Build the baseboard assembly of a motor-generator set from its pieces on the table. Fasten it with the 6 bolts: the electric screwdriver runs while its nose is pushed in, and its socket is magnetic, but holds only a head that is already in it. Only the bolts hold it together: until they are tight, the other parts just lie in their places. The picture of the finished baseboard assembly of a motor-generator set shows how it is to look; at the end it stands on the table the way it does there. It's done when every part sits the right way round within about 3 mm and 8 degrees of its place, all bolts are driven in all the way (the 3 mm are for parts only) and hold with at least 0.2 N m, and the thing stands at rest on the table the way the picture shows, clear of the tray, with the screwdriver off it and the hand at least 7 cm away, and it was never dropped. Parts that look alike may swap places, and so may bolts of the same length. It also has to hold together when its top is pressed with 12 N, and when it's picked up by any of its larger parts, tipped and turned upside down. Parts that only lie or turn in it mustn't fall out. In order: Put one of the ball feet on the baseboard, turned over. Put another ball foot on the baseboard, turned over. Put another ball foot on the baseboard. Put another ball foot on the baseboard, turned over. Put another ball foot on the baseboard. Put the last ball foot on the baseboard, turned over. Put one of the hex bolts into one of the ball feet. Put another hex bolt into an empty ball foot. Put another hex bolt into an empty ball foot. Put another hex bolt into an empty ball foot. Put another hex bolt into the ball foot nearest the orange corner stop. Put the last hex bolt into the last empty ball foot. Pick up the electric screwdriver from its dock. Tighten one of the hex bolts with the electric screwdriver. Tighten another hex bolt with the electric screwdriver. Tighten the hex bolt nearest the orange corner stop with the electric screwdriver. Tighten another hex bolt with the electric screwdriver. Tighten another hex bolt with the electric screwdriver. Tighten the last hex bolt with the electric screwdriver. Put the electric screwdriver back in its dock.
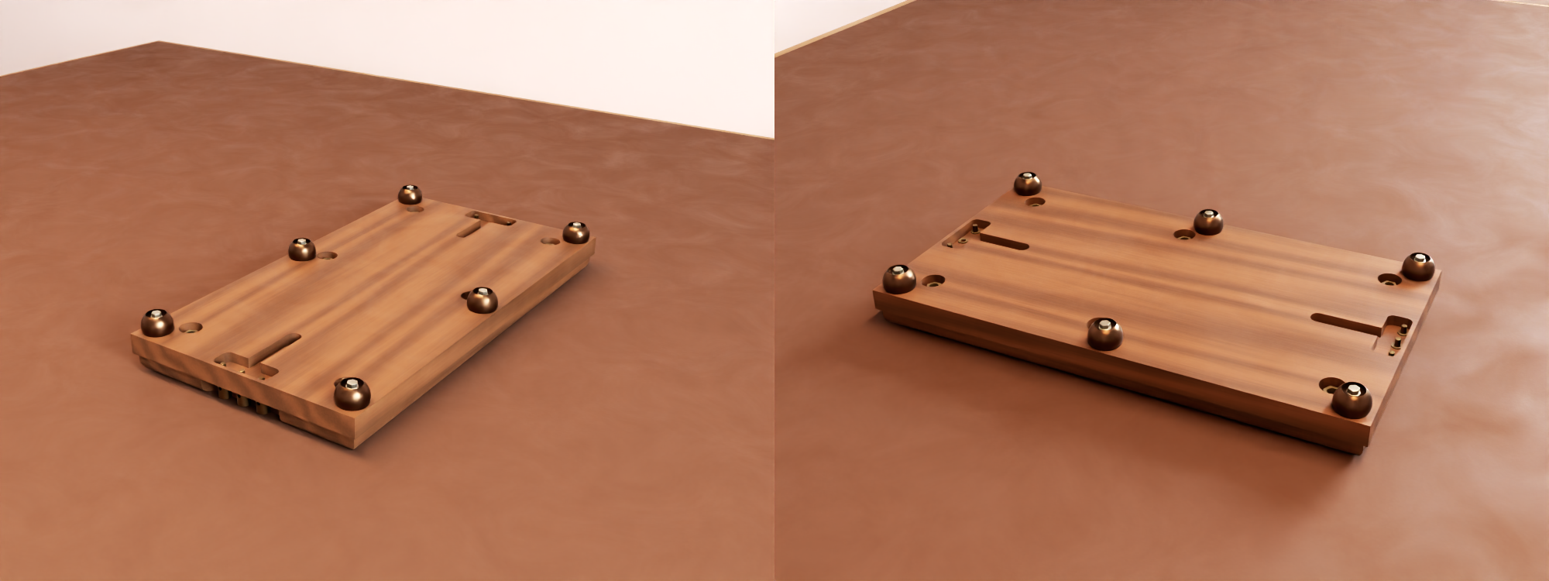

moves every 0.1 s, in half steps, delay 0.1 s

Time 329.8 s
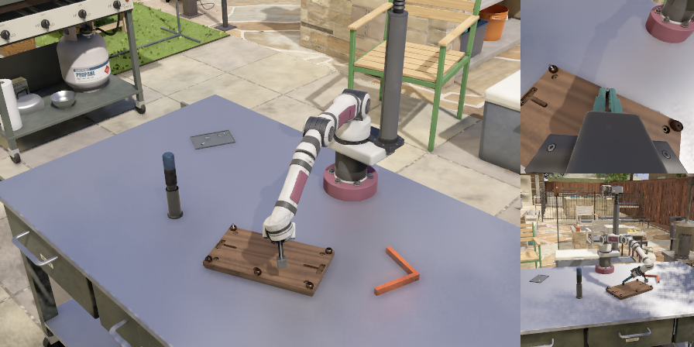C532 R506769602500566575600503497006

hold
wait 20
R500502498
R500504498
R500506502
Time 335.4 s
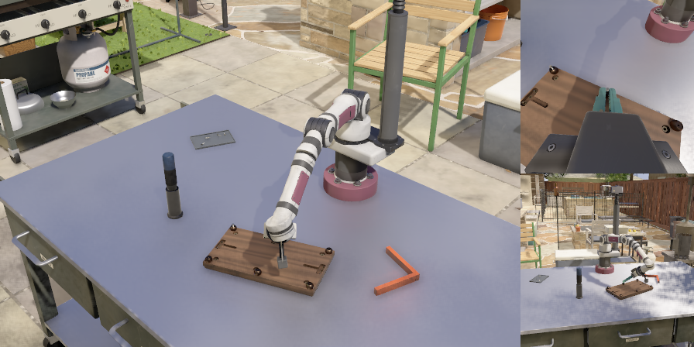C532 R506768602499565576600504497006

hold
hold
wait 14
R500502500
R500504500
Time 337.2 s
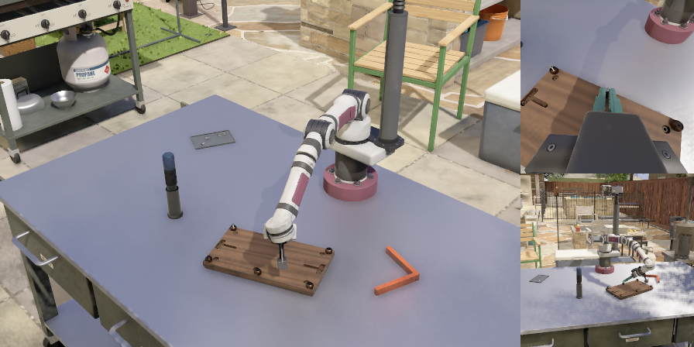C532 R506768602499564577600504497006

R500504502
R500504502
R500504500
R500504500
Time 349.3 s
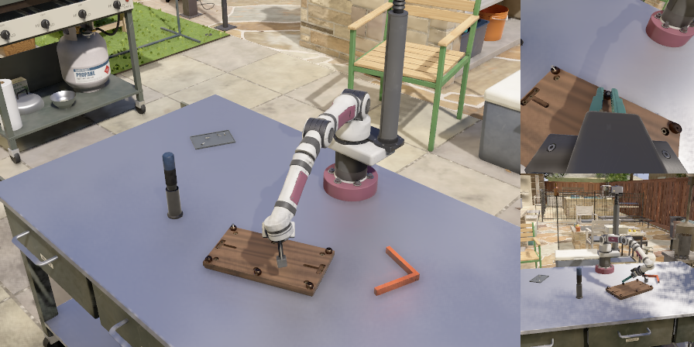C532 R504766604501564576600497502014

R448484545497466452500
R445490554497462446500
R444494560495460444500
R440494566490456443500
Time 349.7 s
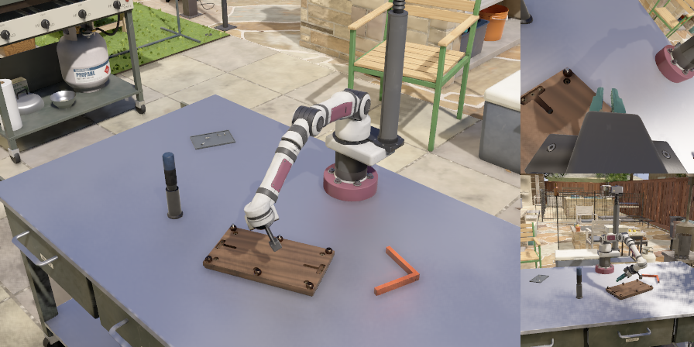C532 R493764614505566575589463527014

R439492574486454439500
R440492580484454439500
R442494582482454443500
R446496582479454446500
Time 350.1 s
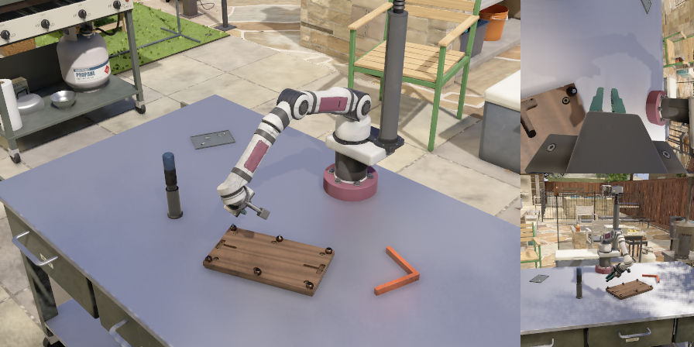C532 R480762631512571570550435558014

R448498583477454448500
R450502587475454454500
R451504593474454458500
R453506599474454462500
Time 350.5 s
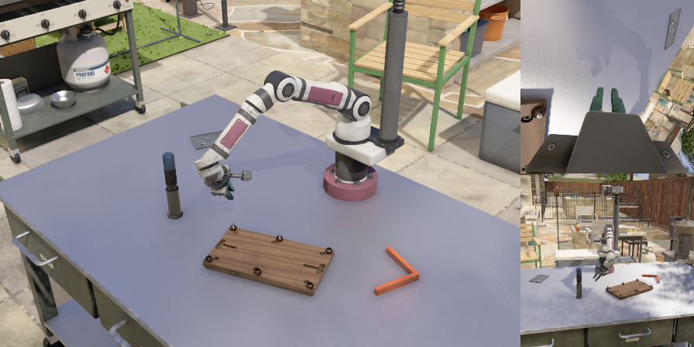C532 R469762649517578560502439579014

R458508601475456466500
R461508598475456472500
R467508594476458476500
R469506595476456478500
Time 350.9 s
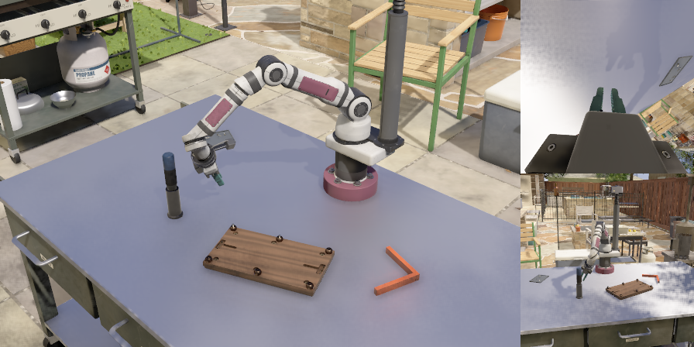C532 R460764671519585549462460583014

R472504599478456482500
R476504603479456486500
R478504603481454488500
R480508604483454490500
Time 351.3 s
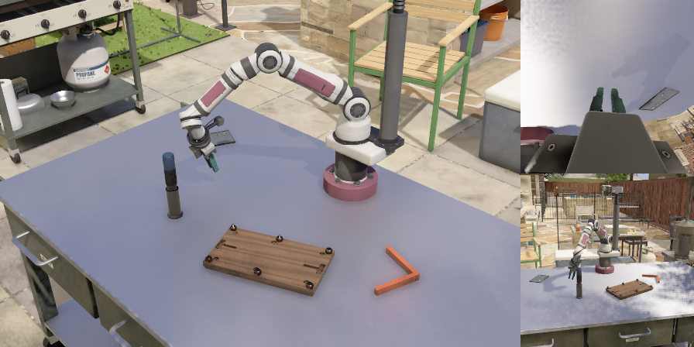C532 R455765693517591539432482571014

R482510606483454492500
R488508608487454493500
R494506607490456497500
R496506605492456499500
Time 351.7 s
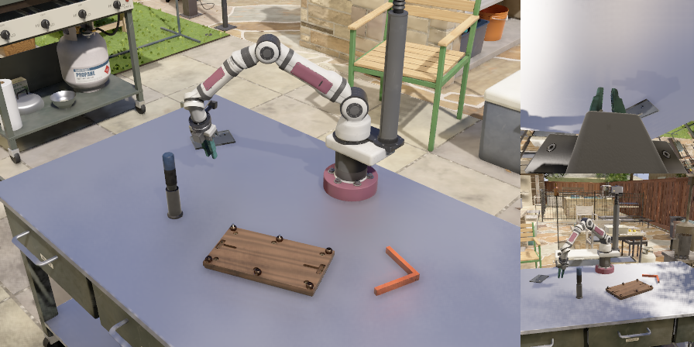C532 R452767716511594532411495545014

R496506603494456499500
R500506604498456498500
R504506604500456500500
R508510602502458500500
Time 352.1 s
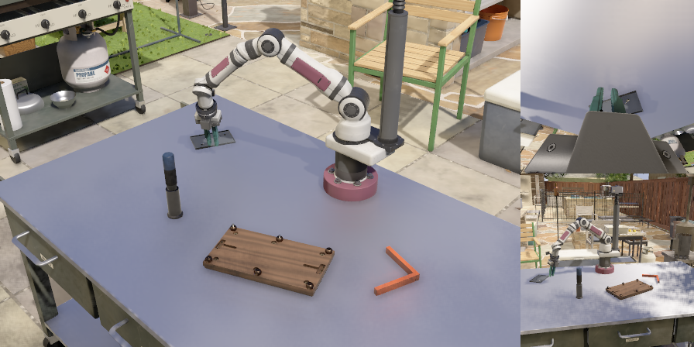C532 R452769738502596529401498514014

R512512599504462500500
R518514597506464499500
R522514596508464499500
R520516578508470499500
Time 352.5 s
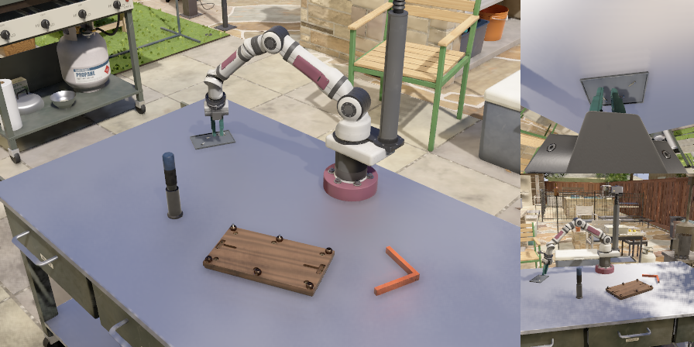C532 R456772759495595530401499485014

R518518557506478499500
R511516533504488502500
R504514518504494502500
R501508506
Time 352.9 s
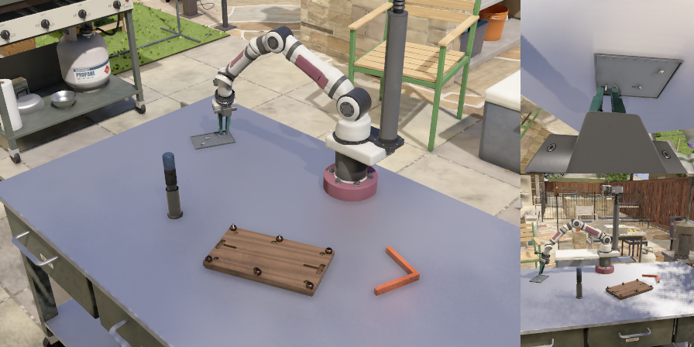C532 R459775770490594532404500471014

hold
hold
hold
hold
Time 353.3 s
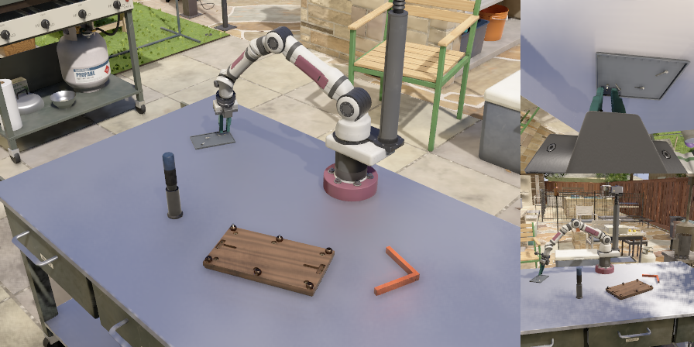C532 R459776770490594533405500470014

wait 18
R500500502500500500496
R499502506
R499504508
R499506508
R497506508
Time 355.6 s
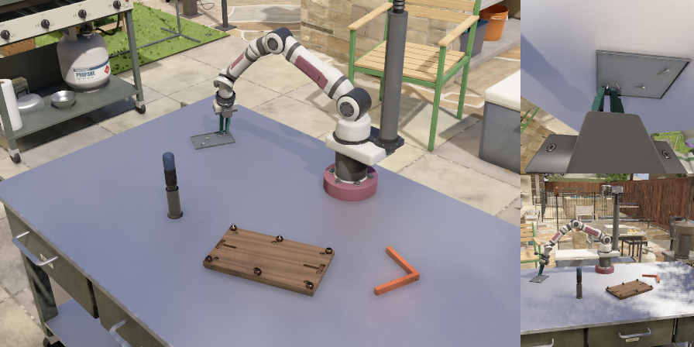C532 R459776772490594533405500470010

R497506506
R500506502
R500506500
R500506500
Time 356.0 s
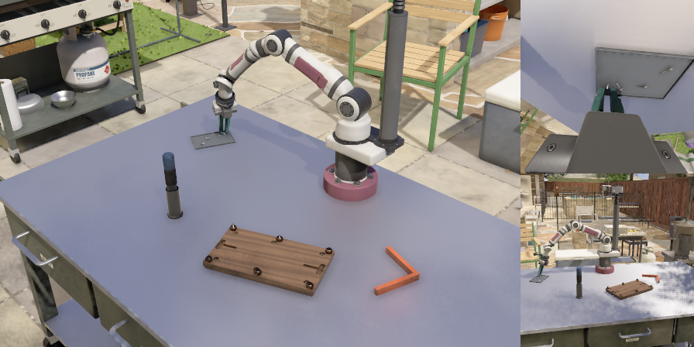C532 R459778773490594533404500470010

R500506500
R498506498
R498506498
R500506500
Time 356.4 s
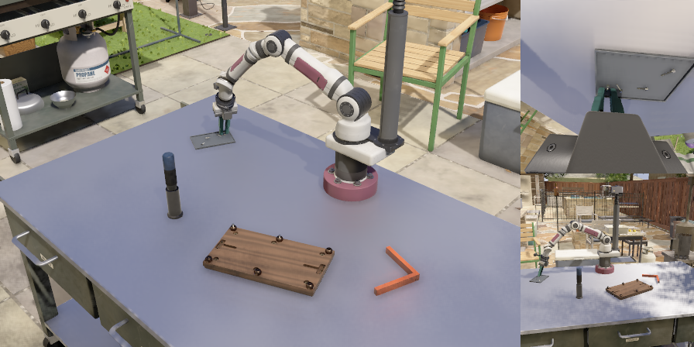C532 R458779772490594533405500470010

R500500500
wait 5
R500500500500500500490
hold
hold
hold
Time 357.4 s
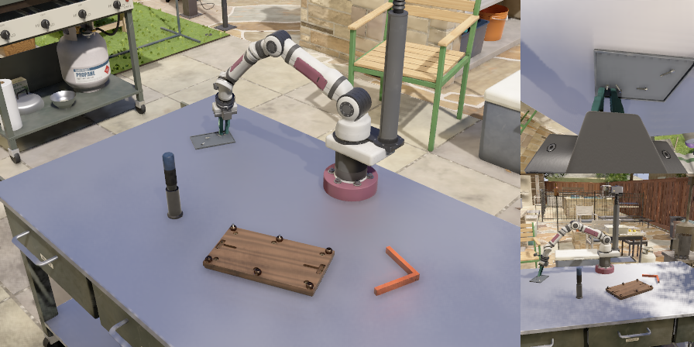C532 R458779772490594533405500470002

hold
hold
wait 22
R500494500
R500486498
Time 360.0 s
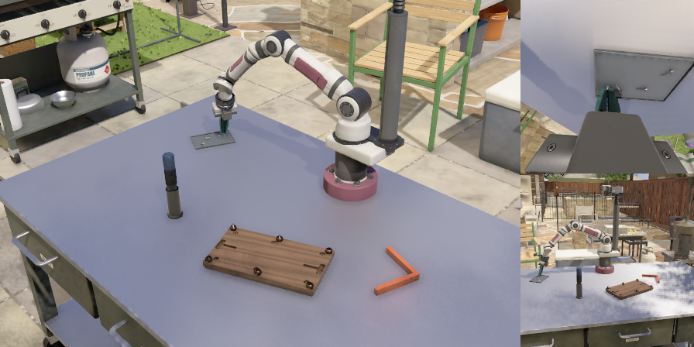C532 R458779772490594533405500470002

R495474492500506500500
R491464487500512502500
R482464478500520502500
R475472466500528502500
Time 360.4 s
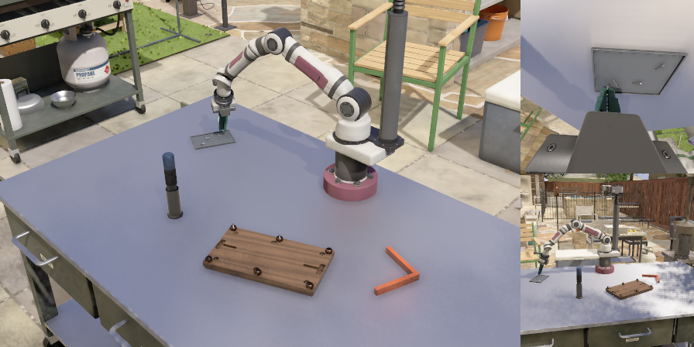C532 R457772770491594534403499477002

R472494465498530500500
R477518466498528498500
R481532474500522498500
R488534481500514498500
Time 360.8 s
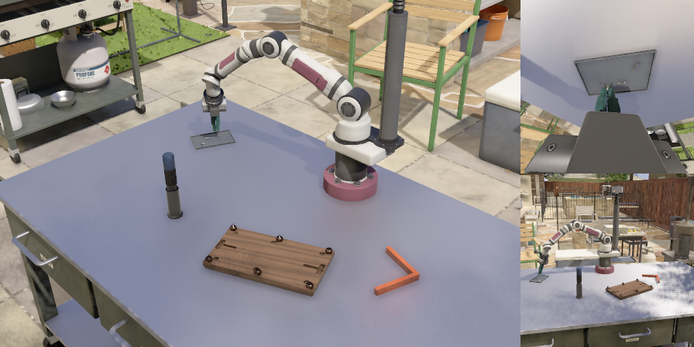C532 R451773763499594534400500498002

R495526490
R500514496500502500500
R500506498
hold
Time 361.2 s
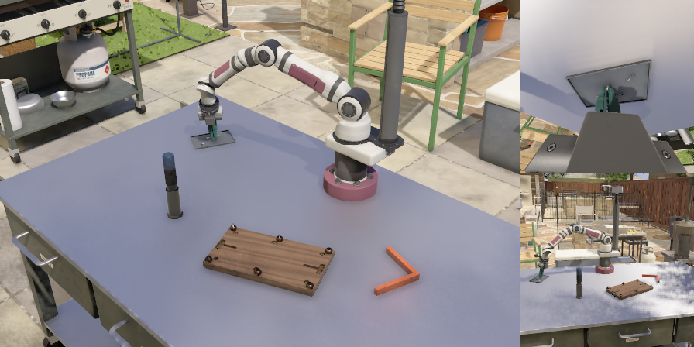C532 R450777761501594534400501503002

hold
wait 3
R500502500
R500506502
R500506502
